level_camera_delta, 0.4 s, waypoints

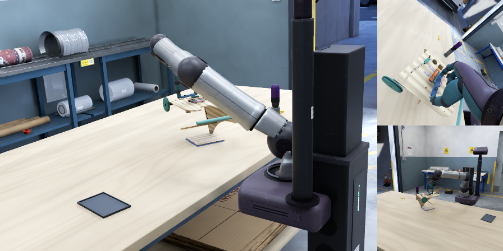R -30 414 1851, 0 100 -1, 84 0 54, 41, tips 16 9 124, 15 85 125, 7 45 63, -10 43 56, -22 42 51. Base. Camera 622, -2 28 96, 100 6 0

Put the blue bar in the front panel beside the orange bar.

R521509547500518500485t500504500i501496500m500500500r500500500l500500500 B500500500
